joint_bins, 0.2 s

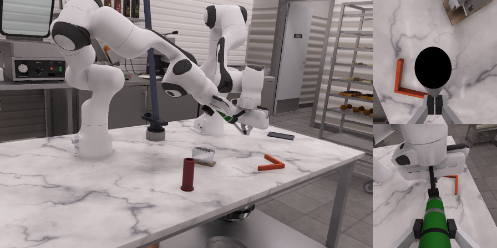R joints 125 -47 -92 146 6 7 -67, 468 -4 1007, 0 79 -61, 99 -8 -10, 35. L joints 68 6 -40 146 12 29 -73, 467 157 899, 0 -3 -100, -100 0 0, 2. Camera 1328 -910 1257, -74 62 -25, 63 77 6

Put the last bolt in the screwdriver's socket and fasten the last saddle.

128 128 128 128 128 128 128 1 128 128 128 128 128 128 128 1
